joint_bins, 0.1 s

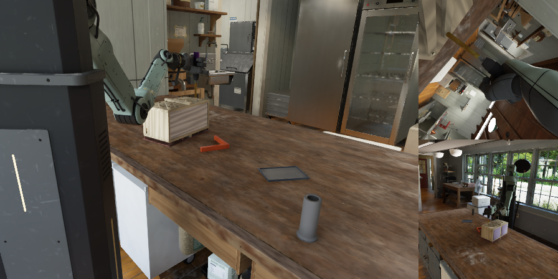R joints 15 36 88 -44 -50 -54, 779 -363 316, 9 -99 -7, 99 9 -6, 0, tips 44 76 123, 27 50 77, 6 48 77, -14 45 71. Torso joints 548. Base. Camera -622 -312 425, 95 -3 -32, -3 -100 2

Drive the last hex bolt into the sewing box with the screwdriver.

128 128 127 128 129 129 0 128 128 128 128 128 128 129 129 128 128 128 128 128 128 128 128
